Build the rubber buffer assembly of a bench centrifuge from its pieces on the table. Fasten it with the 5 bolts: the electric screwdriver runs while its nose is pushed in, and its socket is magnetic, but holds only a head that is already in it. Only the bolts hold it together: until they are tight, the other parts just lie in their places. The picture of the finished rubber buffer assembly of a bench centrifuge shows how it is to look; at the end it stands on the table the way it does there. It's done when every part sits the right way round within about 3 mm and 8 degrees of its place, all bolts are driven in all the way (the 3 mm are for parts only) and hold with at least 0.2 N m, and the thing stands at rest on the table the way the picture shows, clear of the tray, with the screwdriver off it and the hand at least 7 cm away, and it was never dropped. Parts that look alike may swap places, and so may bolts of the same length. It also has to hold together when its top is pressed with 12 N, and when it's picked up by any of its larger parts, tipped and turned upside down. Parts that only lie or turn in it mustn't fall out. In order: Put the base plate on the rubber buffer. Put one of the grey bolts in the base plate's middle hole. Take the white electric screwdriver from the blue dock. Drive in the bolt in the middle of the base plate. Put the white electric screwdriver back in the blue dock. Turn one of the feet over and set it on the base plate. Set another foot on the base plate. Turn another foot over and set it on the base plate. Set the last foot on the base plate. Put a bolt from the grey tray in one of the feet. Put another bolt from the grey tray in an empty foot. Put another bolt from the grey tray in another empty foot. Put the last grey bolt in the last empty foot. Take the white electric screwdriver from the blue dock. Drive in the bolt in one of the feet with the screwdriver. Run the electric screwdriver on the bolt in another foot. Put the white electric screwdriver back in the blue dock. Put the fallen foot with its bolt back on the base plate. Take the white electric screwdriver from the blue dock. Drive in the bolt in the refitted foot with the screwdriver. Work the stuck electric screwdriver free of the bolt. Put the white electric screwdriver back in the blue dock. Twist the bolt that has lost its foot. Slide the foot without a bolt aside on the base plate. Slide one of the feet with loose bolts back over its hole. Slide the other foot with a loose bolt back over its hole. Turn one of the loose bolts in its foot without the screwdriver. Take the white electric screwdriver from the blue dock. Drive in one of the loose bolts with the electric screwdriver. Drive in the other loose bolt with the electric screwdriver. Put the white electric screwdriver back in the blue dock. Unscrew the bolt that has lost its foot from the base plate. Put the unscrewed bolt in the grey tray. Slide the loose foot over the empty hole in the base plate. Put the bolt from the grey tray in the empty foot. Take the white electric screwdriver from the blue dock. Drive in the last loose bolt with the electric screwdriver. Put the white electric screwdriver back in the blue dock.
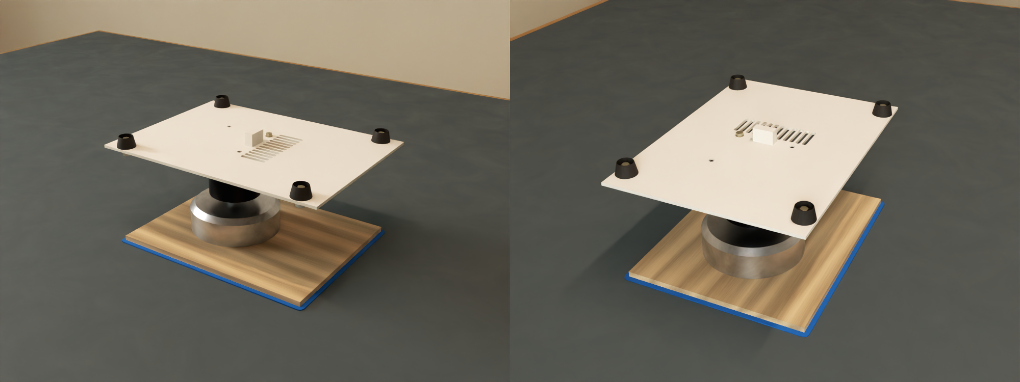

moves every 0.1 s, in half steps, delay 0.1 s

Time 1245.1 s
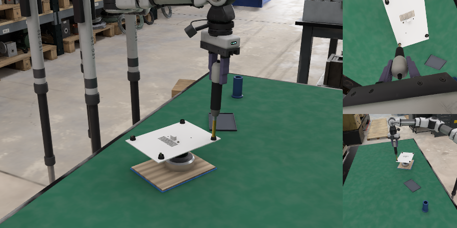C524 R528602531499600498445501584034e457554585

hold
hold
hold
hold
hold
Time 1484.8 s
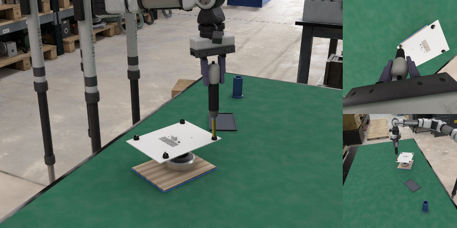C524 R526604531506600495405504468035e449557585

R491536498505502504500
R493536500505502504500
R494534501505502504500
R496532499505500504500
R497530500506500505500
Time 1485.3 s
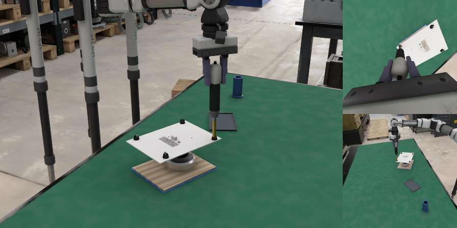C524 R526604531503600495405501469034e452556585

R498528499
R500526500505502504500
R502524501506500505500
R502522501506500505500
R503520502506500505500
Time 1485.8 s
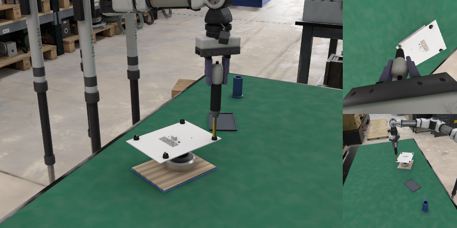C524 R527604531500600495405498469034e455556585

R503516502
R500514503
R499512502
R499508502
R499504502
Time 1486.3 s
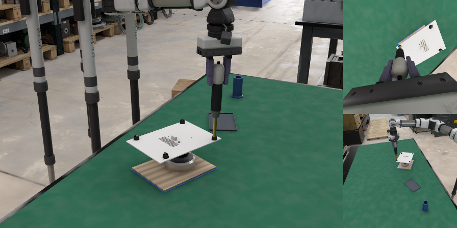C524 R528604531498600496405497469034e456555585

R499500502
R499496502
R500492503
R500492503
hold
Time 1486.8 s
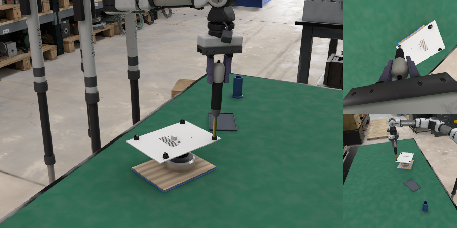C524 R528603530498600496405497469034e456555585

hold
hold
hold
hold
hold
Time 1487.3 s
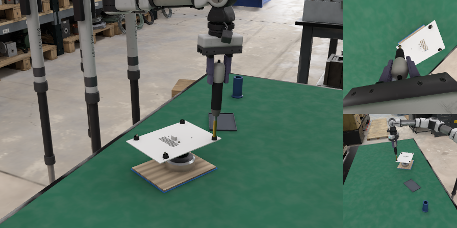C524 R528603530498600496405497469034e456555585

hold
hold
hold
hold
R498492503504500501500
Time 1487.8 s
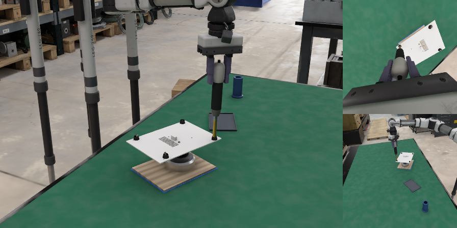C524 R528603530498600496405497469034e456555585

R498492503
hold
hold
hold
hold
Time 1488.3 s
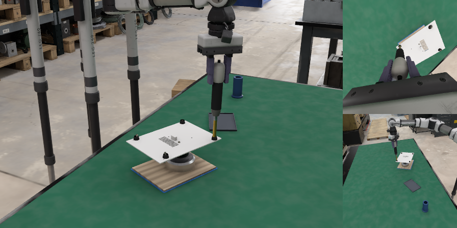C524 R528603530498600496405497469034e456555585

hold
hold
hold
hold
hold
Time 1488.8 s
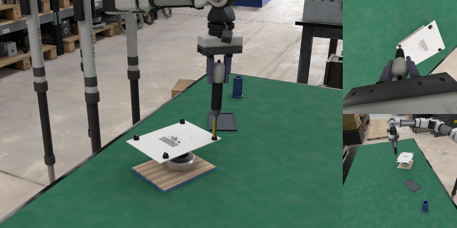C524 R528603531498600496405497469034e456555585

hold
hold
hold
hold
hold
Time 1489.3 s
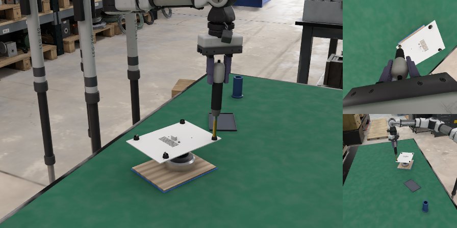C524 R528603530498600496405497469034e456555585

hold
hold
hold
hold
hold
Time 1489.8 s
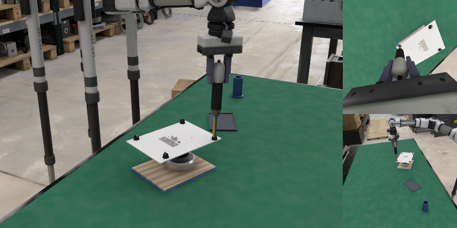C524 R528603531498600496405497469034e456555585

hold
hold
hold
hold
hold
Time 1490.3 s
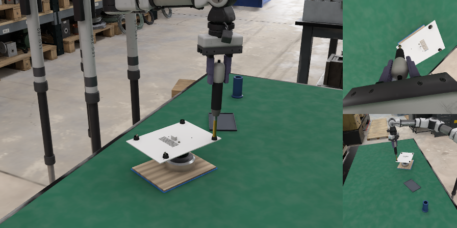C524 R528603530498600496405497469034e456555585

hold
hold
hold
hold
hold
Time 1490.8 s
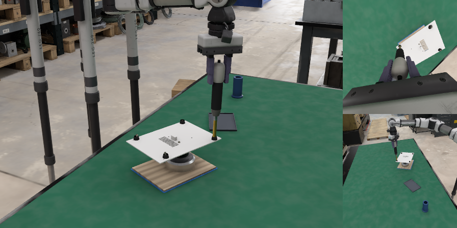C524 R528603531498600496405497469034e456555585

hold
hold
hold
hold
hold
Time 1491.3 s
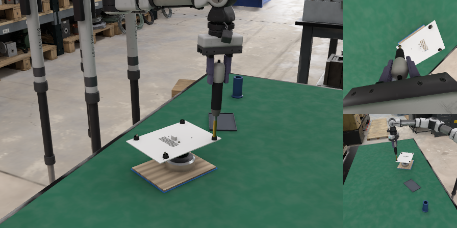C524 R528603531498600496405497469034e456555585

hold
hold
hold
hold
hold
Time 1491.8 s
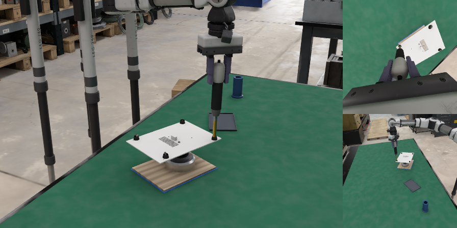C524 R528603530498600496405497469034e456555585

hold
hold
hold
hold
hold
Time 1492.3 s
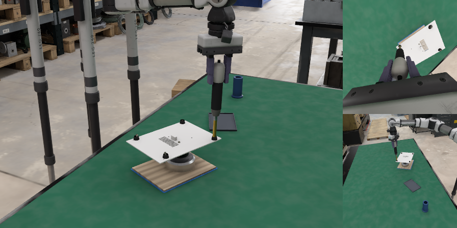C524 R528603531498600496405497469034e456555585

hold
hold
hold
hold
hold
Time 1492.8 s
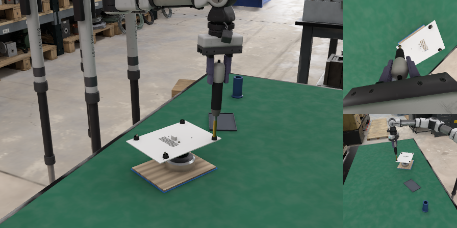C524 R528603531498600496405497469034e456555585

hold
hold
hold
hold
hold
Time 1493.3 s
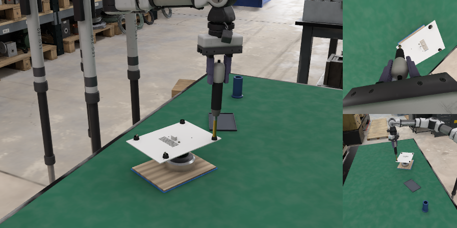C524 R528603530498600496405497469034e456555585

hold
hold
hold
hold
hold
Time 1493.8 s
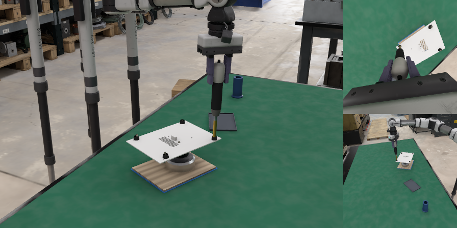C524 R528603531498600496405497469034e456555585

hold
hold
hold
R500496503
R500500503506500502518
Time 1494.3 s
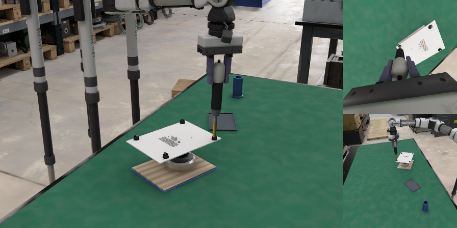C524 R528603531498600496405497469034e456555585

hold
R500502503
hold
hold
hold
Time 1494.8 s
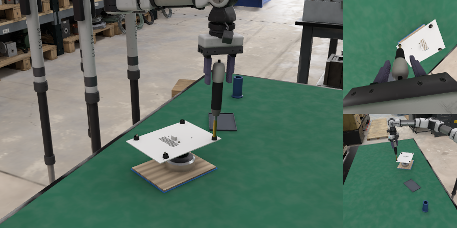C524 R528603531497600498405497469052e457555585

hold
hold
hold
hold
hold
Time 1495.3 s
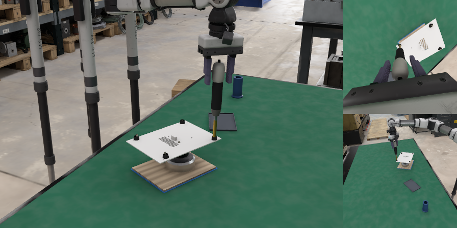C524 R528603531497600498405497469052e458555585

hold
hold
hold
hold
hold
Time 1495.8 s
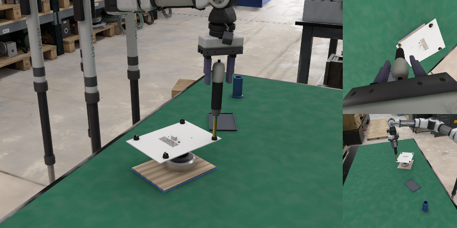C524 R528603531497600498405497469052e458555585

hold
hold
hold
hold
hold
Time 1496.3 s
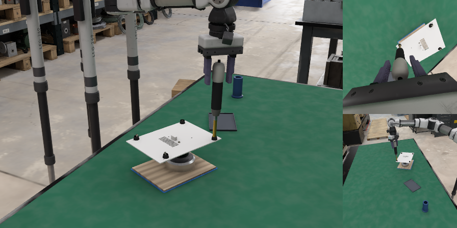C524 R528603531497600498405497469052e458555585

hold
hold
hold
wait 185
R500498500
R500494500497500500500
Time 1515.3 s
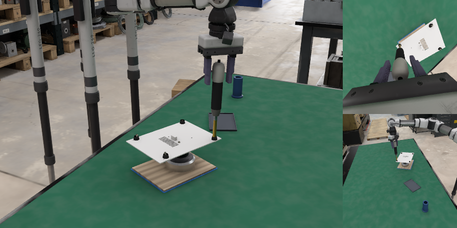C524 R528603531497600498405497469052e458555585

R499492502496500499500
hold
hold
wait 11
R500500500500500500460
R500500500500500500460
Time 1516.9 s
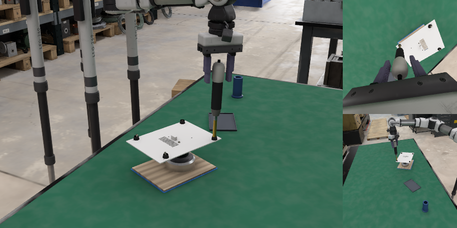C524 R528602531497600497405496469052e456554585

R500500500500500500460
R500500500500500500460
R500500500500500500466
hold
hold
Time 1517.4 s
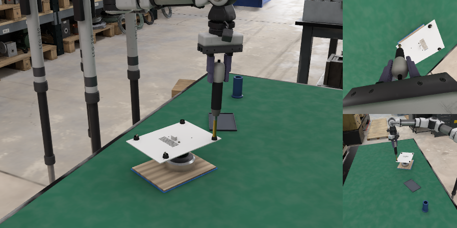C524 R528602531497600497405496469034e456554585

hold
hold
hold
hold
hold
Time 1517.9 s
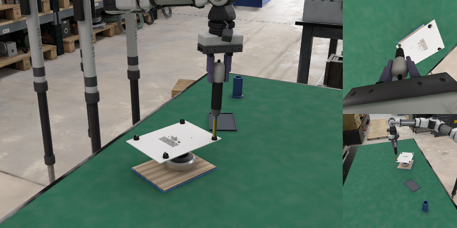C524 R528602531497600496405496469034e456554585

hold
hold
hold
hold
hold
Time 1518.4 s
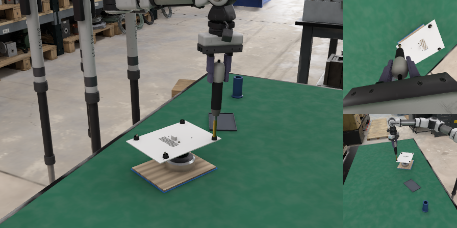C524 R528602531497600497405496469034e456554585

hold
hold
hold
hold
hold
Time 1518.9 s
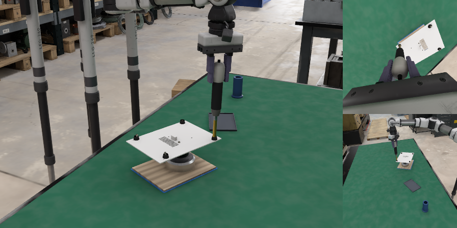C524 R528602531497600496405496469034e456554585

hold
hold
hold
hold
hold
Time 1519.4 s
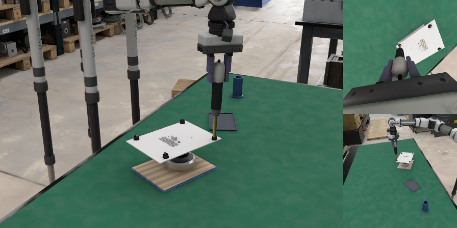C524 R528602531497600496405496469034e456554585

hold
hold
hold
hold
hold
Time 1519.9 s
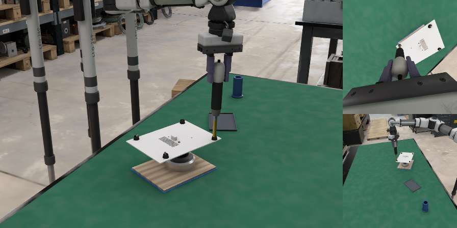C524 R528602531497600496405496469034e456554585

hold
hold
hold
hold
hold
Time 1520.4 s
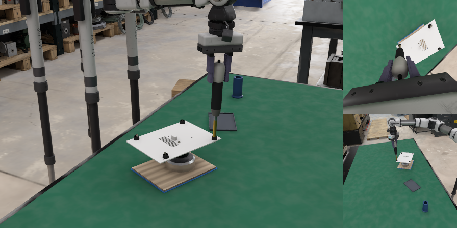C524 R528602531497600497405496469034e456554585

hold
hold
hold
hold
hold
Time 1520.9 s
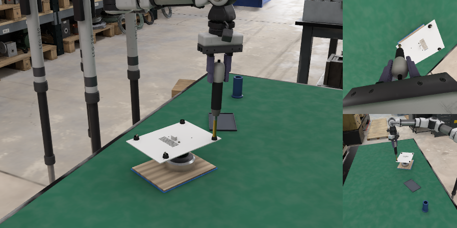C524 R528602531497600496405496469034e456554585

hold
hold
hold
hold
hold
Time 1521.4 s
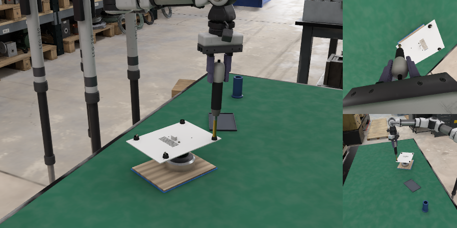C524 R528602531497600496405496469034e456554585

hold
hold
hold
hold
hold
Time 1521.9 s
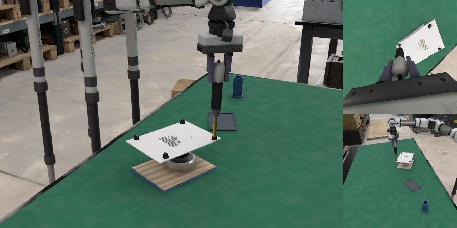C524 R528602531497600496405496469034e456554585

hold
hold
hold
hold
hold
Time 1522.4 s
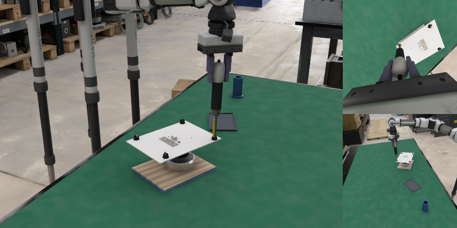C524 R528602531497600497405496469034e456554585

hold
hold
hold
hold
hold
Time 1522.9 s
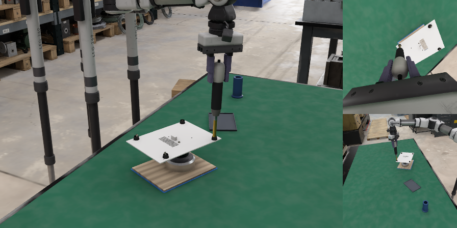C524 R528602531497600496405496469034e456554585

hold
hold
hold
hold
hold
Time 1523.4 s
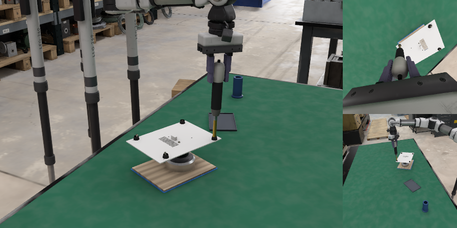C524 R528602531497600497405496469034e456554585

hold
R500502500
R500506500
R499510502
R499514502
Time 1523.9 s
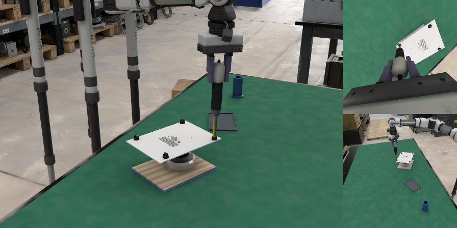C524 R528602531497600496405496469034e456554585

R499516502
R500518500501502498500
R498520499
R498524499500504497500
R497528500
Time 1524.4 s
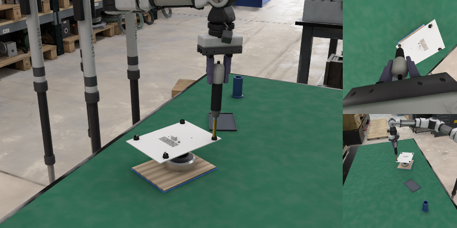C524 R528603531498600496405497469034e456555585

R497532500
hold
hold
hold
hold
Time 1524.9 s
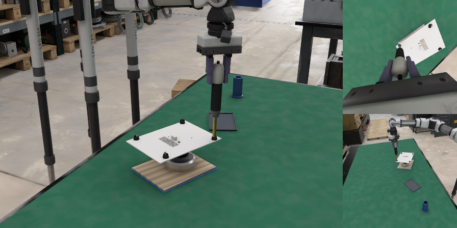C524 R528603531498600496405497469034e456555585

hold
hold
hold
R496534499500500497500
R494534498499500494500
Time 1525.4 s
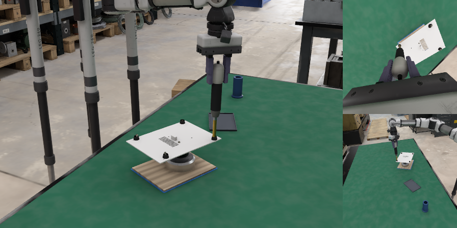C524 R527603531498600496405497469034e455555585

R493536500
R491536498499500494500
R491538498499500492500
R490540497499500492500
R488542496499500492500
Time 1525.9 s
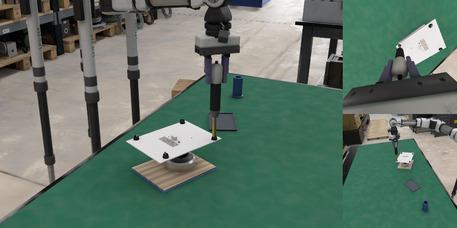C524 R527603531500600496405499469034e453555585

R487542498497500490500
R485544496498500489500
R482546497498500489500
hold
hold
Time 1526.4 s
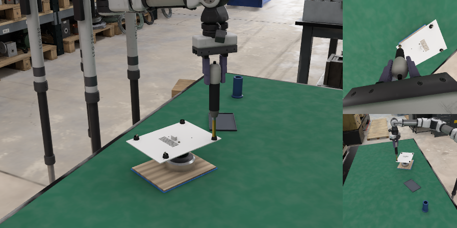C524 R526603531503600495405501469034e451556585

hold
hold
hold
hold
hold
